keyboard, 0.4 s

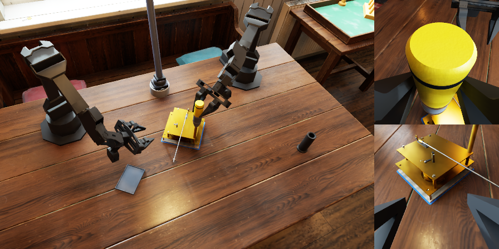R -91 867 622, 65 56 51, 61 0 -79, 59. L 99 767 664, -56 64 -53, -69 -1 73, 33. Camera 1001, 6 78 62, 100 -7 0

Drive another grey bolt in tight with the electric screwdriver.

L> f1 x11
